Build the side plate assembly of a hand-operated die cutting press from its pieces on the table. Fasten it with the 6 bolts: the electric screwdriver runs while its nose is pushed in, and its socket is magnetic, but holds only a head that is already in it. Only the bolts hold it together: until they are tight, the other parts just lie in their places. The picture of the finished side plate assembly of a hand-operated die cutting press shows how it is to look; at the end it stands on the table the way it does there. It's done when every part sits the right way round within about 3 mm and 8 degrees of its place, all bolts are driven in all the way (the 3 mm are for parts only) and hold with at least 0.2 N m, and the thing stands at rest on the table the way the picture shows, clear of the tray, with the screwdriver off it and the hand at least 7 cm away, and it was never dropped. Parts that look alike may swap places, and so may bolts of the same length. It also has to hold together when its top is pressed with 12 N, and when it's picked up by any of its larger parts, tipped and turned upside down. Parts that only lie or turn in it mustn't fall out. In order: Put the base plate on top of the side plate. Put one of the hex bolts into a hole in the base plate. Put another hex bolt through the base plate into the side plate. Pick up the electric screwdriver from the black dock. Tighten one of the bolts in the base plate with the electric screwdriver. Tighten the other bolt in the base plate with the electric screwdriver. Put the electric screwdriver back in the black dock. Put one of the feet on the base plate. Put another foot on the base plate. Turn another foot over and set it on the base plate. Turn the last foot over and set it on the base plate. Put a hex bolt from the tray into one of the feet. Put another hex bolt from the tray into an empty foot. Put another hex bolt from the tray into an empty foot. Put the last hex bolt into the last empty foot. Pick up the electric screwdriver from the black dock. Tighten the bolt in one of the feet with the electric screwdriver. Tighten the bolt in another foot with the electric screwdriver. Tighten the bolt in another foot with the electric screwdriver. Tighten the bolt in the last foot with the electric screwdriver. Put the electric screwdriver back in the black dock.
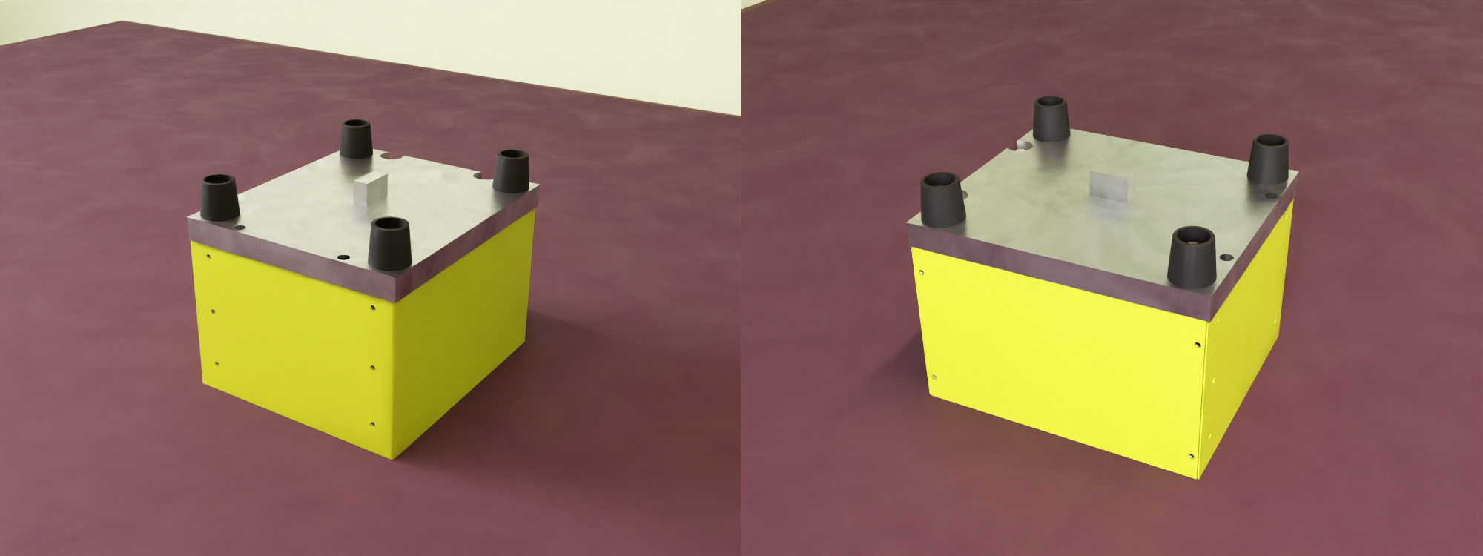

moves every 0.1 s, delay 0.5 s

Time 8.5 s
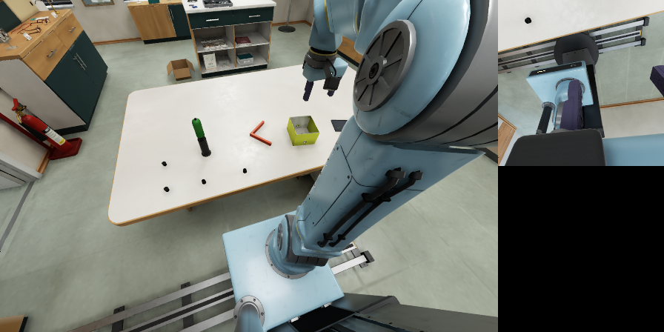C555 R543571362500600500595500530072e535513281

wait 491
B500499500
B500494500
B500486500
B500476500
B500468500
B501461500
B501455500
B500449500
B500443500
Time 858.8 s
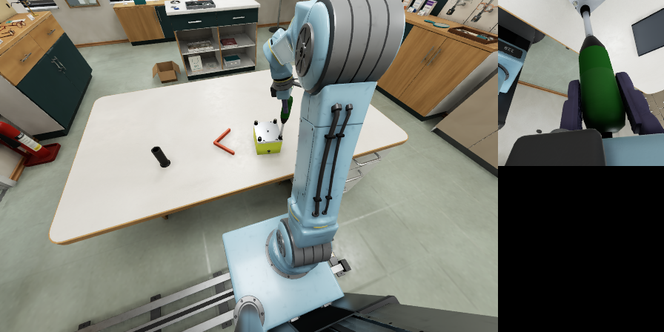C554 R535598384525596491534500594036e529521312

R500488500
R500483500
R500484501
R499489502
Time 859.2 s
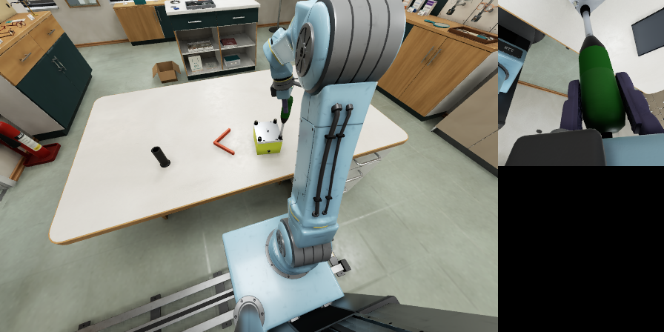C555 R535597384525596491534500594036e529521312

R498494501
R498497501
R499498501
hold
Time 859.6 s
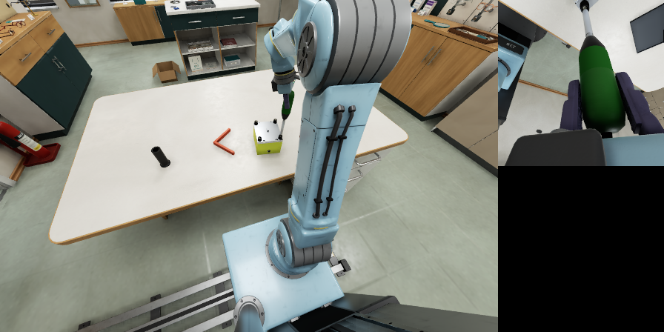C555 R536592384525596491534500594036e530520311

hold
hold
hold
hold
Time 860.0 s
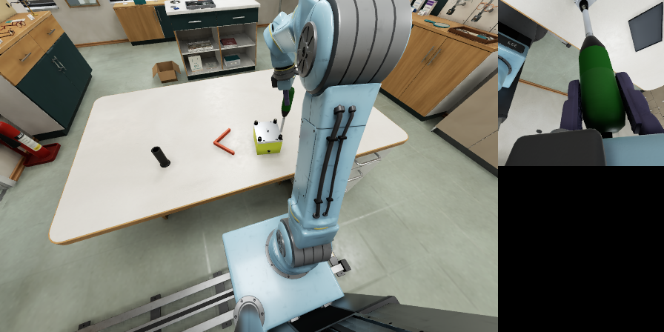C555 R535590384525596491534500594036e530520310

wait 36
R498494502
R494488505
R485488514
R474493525
R466499532
R464502534
R464503533
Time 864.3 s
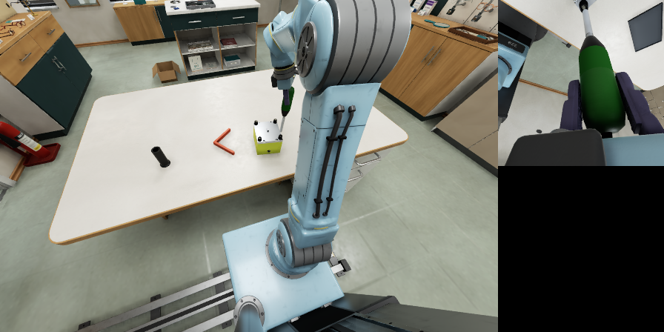C555 R535589385525596491534500594036e529520311

R467505530
R474507523
R480510518
R488512510501500501500
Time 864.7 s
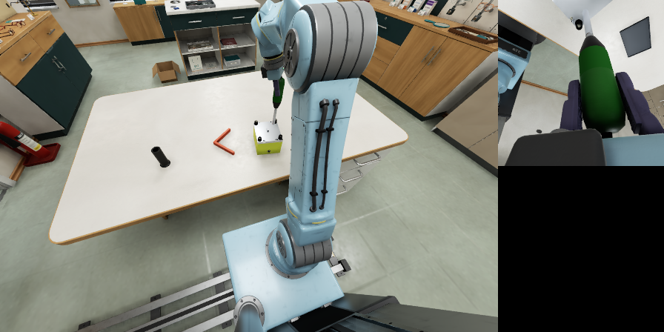C555 R525586394525596491534500594036e525524319

R494512504
R498507501
hold
hold
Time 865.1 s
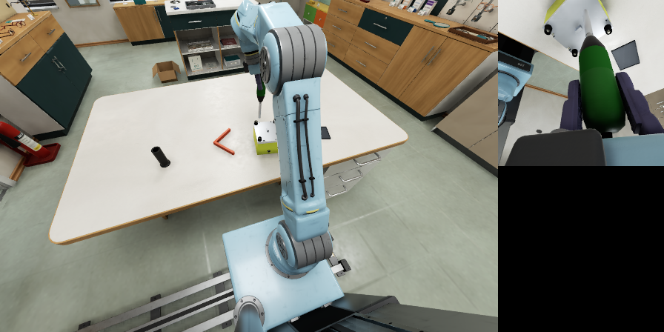C555 R510588407525596491534500594036e518534333

hold
hold
hold
hold
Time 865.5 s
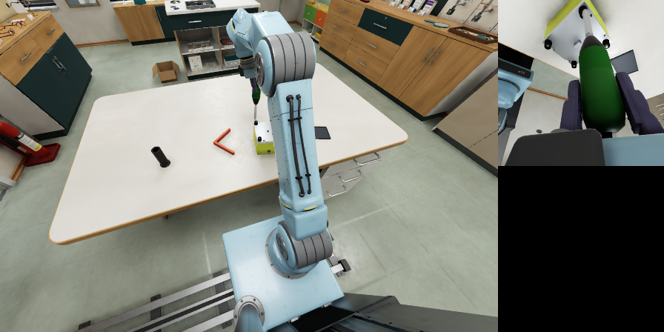C555 R507593410524597491534500594036e516537336

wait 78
R501499498
R502500496
R503500496
R504500497
R503500498
hold
R500500500
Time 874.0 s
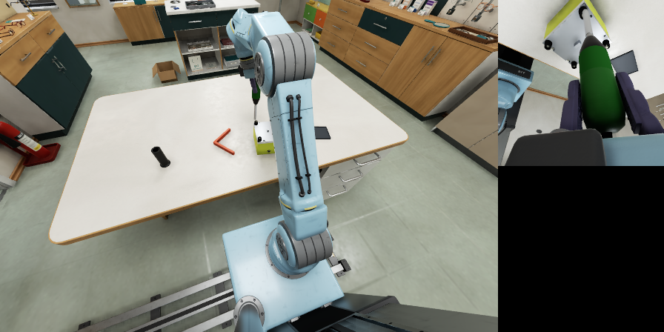C555 R507593410524597491534500594036e516536336

R500500500
hold
hold
hold
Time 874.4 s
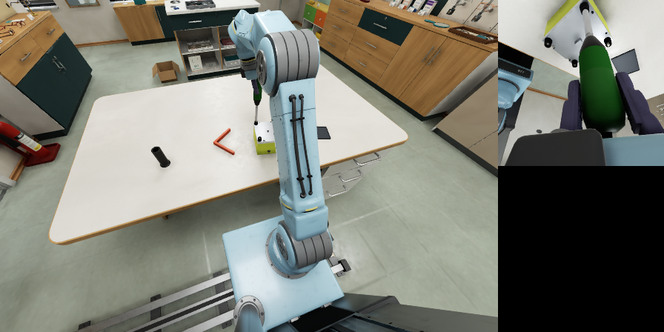C555 R508594408524597491534500594036e517535335

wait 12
R500500500
R500501500
R500502500
hold
hold
hold
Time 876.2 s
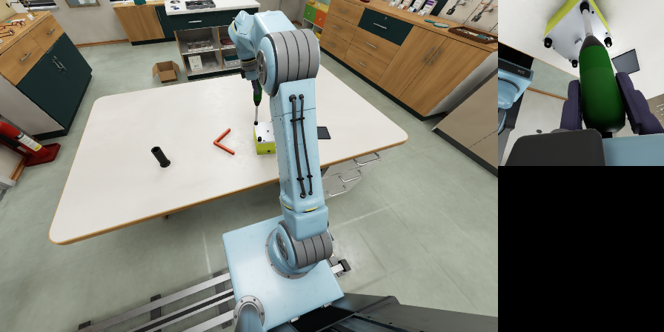C555 R508594408524597491534500594036e517535335

R499499500
hold
hold
hold
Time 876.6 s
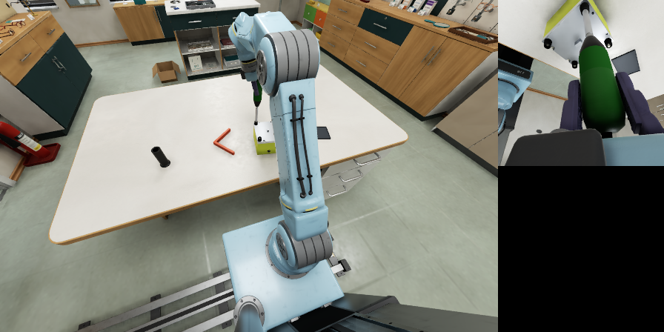C555 R508595408524597491534500594036e517535335

hold
hold
hold
hold
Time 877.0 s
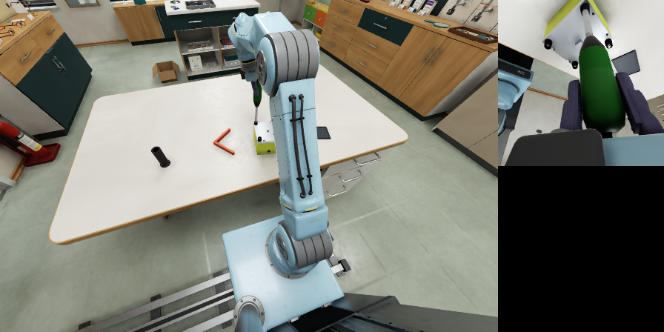C555 R508595408524597491534500594036e517535335

hold
hold
hold
hold
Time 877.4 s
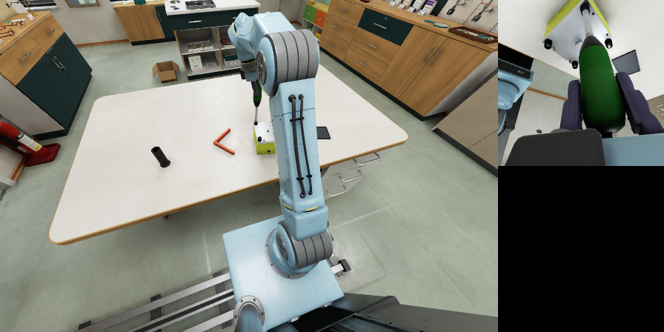C555 R508595408524597491534500594036e517535335

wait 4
R500498500
hold
hold
hold
R500499499
hold
R500499500
hold
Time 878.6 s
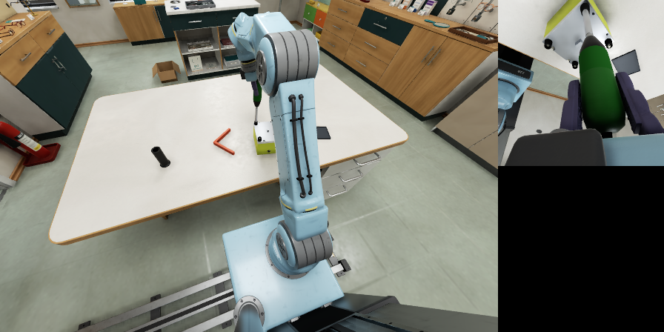C555 R508595408524597491534500594036e517535335

hold
hold
hold
hold
hold
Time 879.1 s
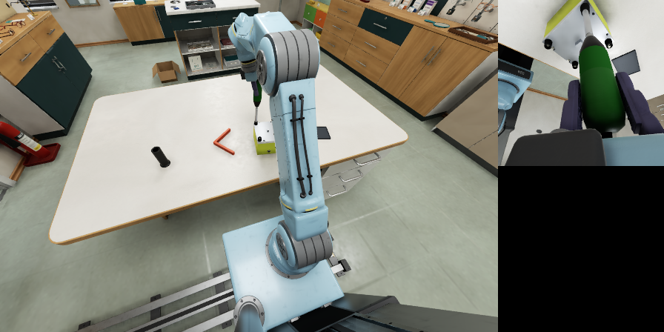C555 R508595408524597491534500594036e517535335

hold
hold
hold
hold
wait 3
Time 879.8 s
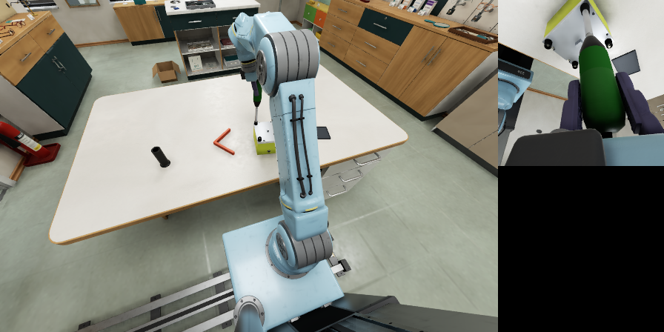C555 R508595408524597491534500594036e517535335

hold
R500500500
R500503500
R500505500
R500506500
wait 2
R500504501
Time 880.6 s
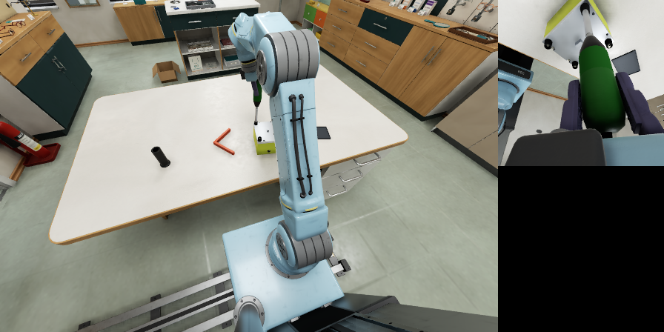C555 R508595408524597491534500594036e517535335

R500505501
hold
R500505500
hold
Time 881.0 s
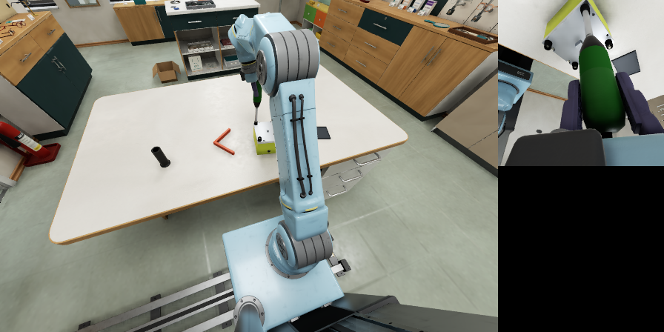C554 R508596408524597492534500594036e517535335

hold
hold
R500505500
hold
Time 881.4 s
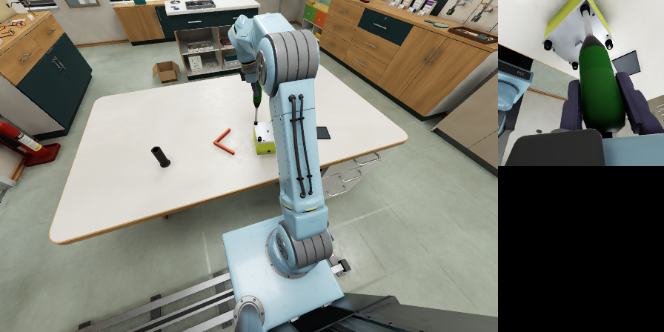C554 R508596409524597491534500594036e517535335

R500505501
hold
hold
R500506500
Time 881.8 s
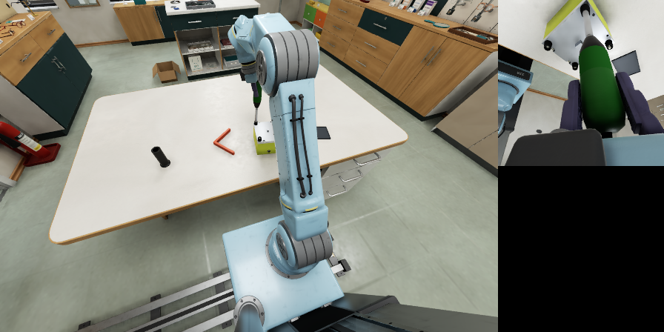C554 R508596408524597492534500594036e517535335

hold
hold
R500505501
hold
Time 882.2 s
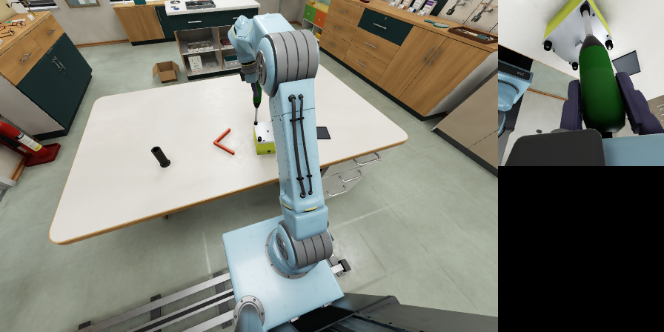C554 R508597409524597491534500594036e517535335

hold
hold
R500505500
R500506500
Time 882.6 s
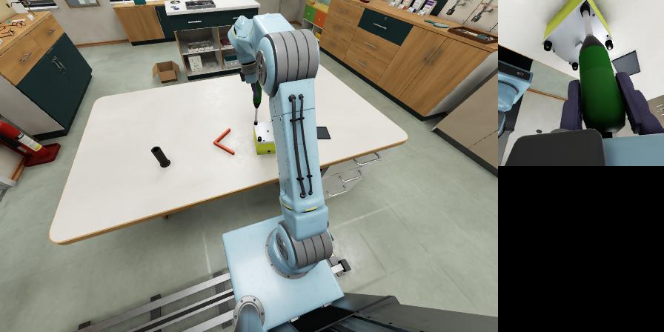C554 R508597408524597492534500594036e517535335

hold
R500505501
hold
hold
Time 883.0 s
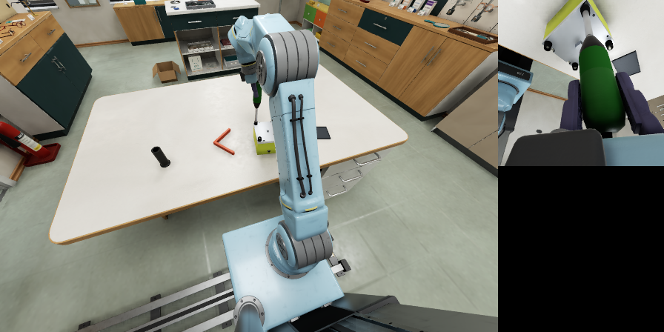C554 R508597409524597492534500594036e517535335

hold
R500506500
hold
hold
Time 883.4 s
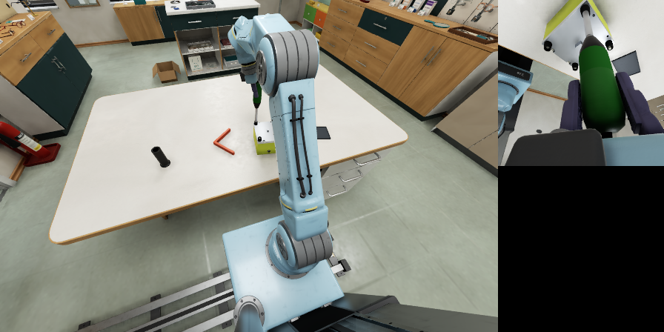C554 R508597409524597492534500594036e517535335

R500505501
hold
hold
hold
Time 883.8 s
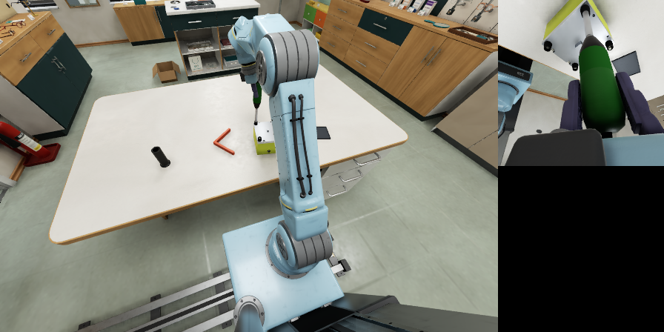C554 R508597408524597492534499594036e517535335

hold
R500506500
hold
hold
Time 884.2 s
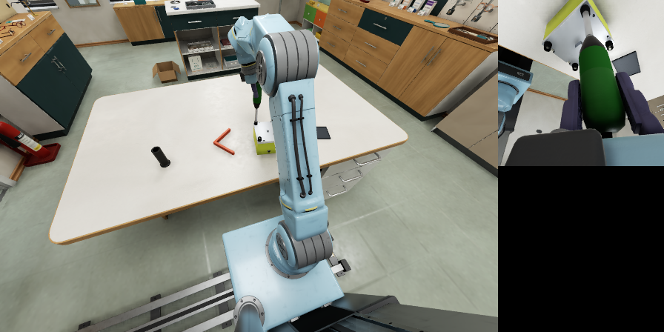C554 R508597408524597492534500594036e517535335

R500505501
hold
hold
hold
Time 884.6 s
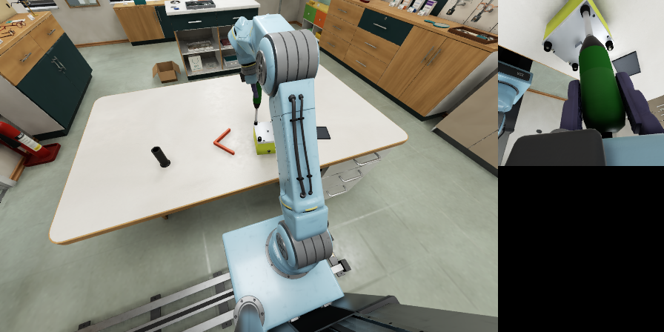C554 R508597408524597492534499594036e517535335

R501506500
hold
R500505501
R500505501
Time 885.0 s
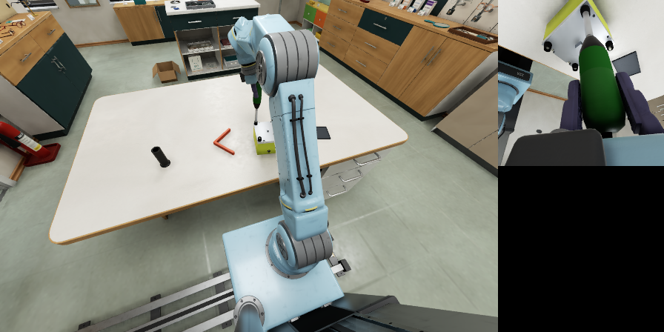C554 R508598408524597492534500594036e517535335

hold
hold
hold
R500506501
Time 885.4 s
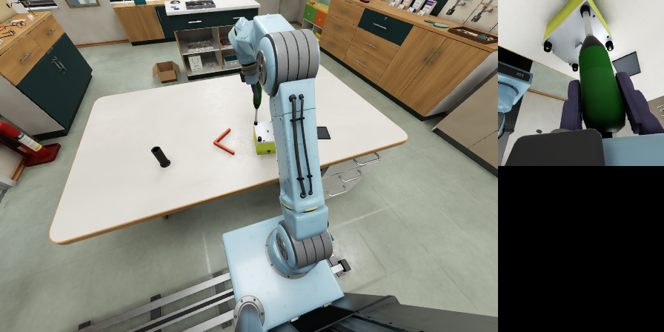C554 R508598408524597492534499594036e517535335

hold
hold
hold
R501505500
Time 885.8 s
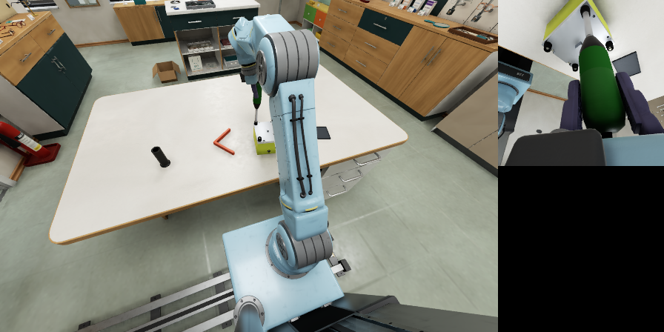C554 R508598408524597492534500594036e517535335

hold
hold
R500506501
hold
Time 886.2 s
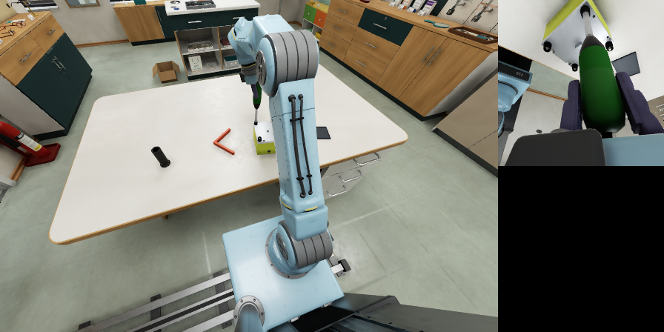C554 R508598409525597492533500594036e517535336

hold
hold
hold
hold
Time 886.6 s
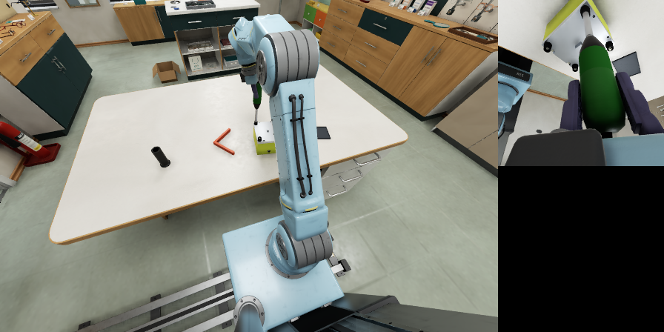C554 R508598408524597492534499594036e517535335

hold
hold
hold
hold
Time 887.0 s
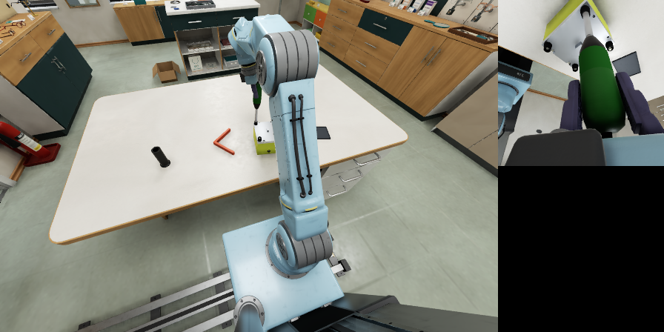C554 R508598409524597492534500594036e517535336

hold
hold
hold
hold
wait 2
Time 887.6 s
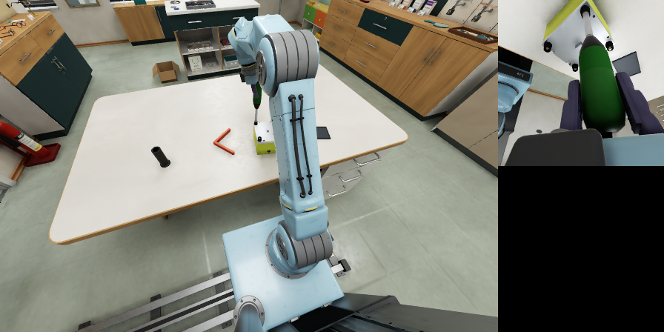C554 R508598409524597492534500594036e517535336

hold
hold
hold
hold
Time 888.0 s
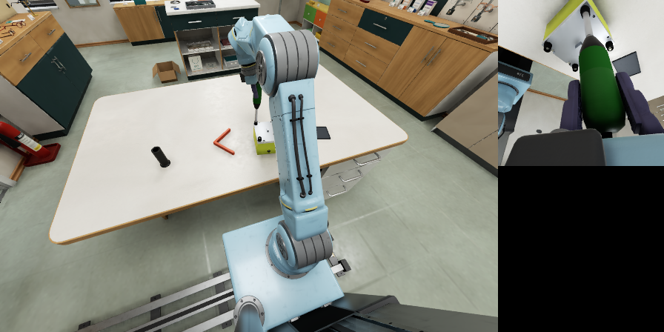C554 R508598409524597492534500594036e517535336

hold
hold
hold
hold
